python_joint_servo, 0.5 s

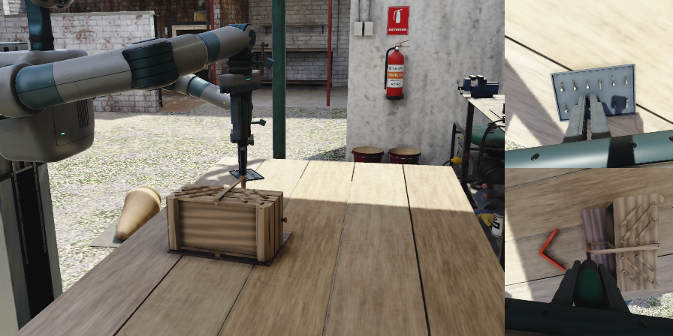R joints 100 7 -85 82 -81 97 -84, 607 60 1045, 0 0 -100, -34 -94 0, 32. L joints 58 83 -77 98 -96 72 -129, 460 615 775, 0 0 -100, 59 -81 0, 7. Torso joints 666. Base. Camera 962 -1292 1329, -23 94 -26, 97 23 -2
right.servo_j([1.744, 0.125, -1.487, 1.440, -1.415, 1.691, -1.458])
right.gripper.move(0.032)
left.servo_j([1.018, 1.457, -1.351, 1.703, -1.682, 1.250, -2.251])
left.gripper.move(0.007)
torso.move(0.666)
base.move(0.000, 0.000, 0.000)

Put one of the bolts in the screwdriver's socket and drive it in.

right.servo_j([1.739, 0.126, -1.490, 1.442, -1.418, 1.687, -1.457])
right.gripper.move(0.023)
left.servo_j([1.018, 1.456, -1.351, 1.702, -1.682, 1.250, -2.252])
left.gripper.move(0.009)
